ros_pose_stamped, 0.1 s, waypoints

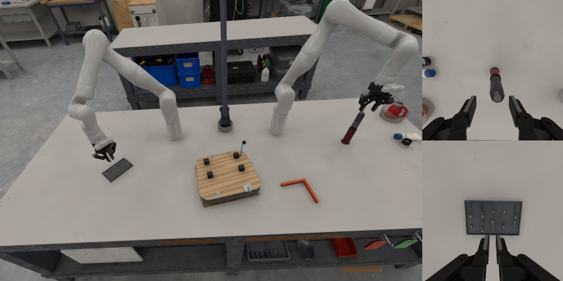R 303 -657 99, 0 1 -100, 77 -64 0, 11. L 191 732 261, -1 0 -100, 0 -100 0, 56. Camera 1043 -77 929, -71 -2 -71, 2 100 -5
right_pose: {position: {x: 0.3029, y: -0.6575, z: 0.0993}, orientation: {x: -0.906, y: -0.424, z: -0.002, w: 0.004}}
right_gripper: {position: 0.0111}
left_pose: {position: {x: 0.1913, y: 0.7317, z: 0.2606}, orientation: {x: -1.000, y: 0.000, z: 0.004, w: 0.002}}
left_gripper: {position: 0.0556}

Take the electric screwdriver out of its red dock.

right_pose: {position: {x: 0.3037, y: -0.6610, z: 0.0994}, orientation: {x: -0.907, y: -0.422, z: -0.001, w: 0.002}}
left_pose: {position: {x: 0.1915, y: 0.7311, z: 0.2610}, orientation: {x: -1.000, y: 0.006, z: 0.000, w: 0.000}}
